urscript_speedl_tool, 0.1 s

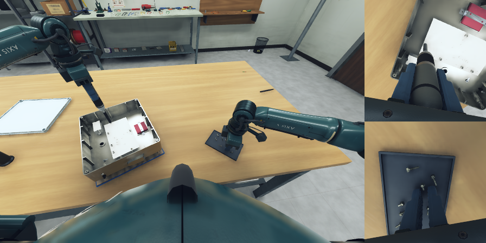R 199 500 303, 0 100 0, -32 0 -95, 10. L -341 304 410, 1 100 1, 65 0 -76, 29. Base. Head 0 48. Camera 519, 0 74 67, 100 0 0

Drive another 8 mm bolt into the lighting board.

speedl(in_tool([0.001, -0.002, 0.009, 0.00, 0.00, 0.00]), a=5) # right
rq_move(232) # right
speedl(in_tool([0.000, 0.000, 0.000, 0.00, 0.00, 0.00]), a=5) # left
rq_move(219) # left
set_base([0.000, 0.000, 0.00])
set_head([0.00, 0.00])
